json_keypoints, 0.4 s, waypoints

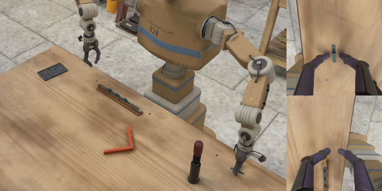R 332 -296 111, -1 -1 -100, -100 -1 1, 18, tips 0 -18 146, 0 17 147. L 354 614 17, 0 0 -100, 99 16 0, 23, tips 0 21 146, 0 -19 146. Base. Camera 1222 883 1178, -55 -50 -67, -67 74 -1
{"right": {"points": [334.0, -295.0, 231.1, 351.4, -296.0, 110.8, 313.1, -296.3, 111.4], "thumb": [0.0, -17.8, 145.8], "index": [0.0, 17.2, 146.8]}, "left": {"points": [353.5, 614.1, 137.0, 375.3, 617.6, 17.1, 332.5, 610.6, 16.9], "thumb": [0.0, 20.5, 145.9], "index": [0.0, -19.5, 146.3]}, "base": [0.0, 0.0, 0.000]}

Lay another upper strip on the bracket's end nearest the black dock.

{"right": {"points": [333.7, -295.2, 231.2, 351.4, -295.9, 110.9, 312.7, -296.2, 111.5], "thumb": [0.0, -18.4, 145.8], "index": [0.0, 17.6, 147.0]}, "left": {"points": [353.1, 614.3, 136.8, 370.9, 616.9, 16.8, 335.8, 611.1, 16.7], "thumb": [0.0, 15.5, 145.9], "index": [0.0, -15.4, 146.3]}}
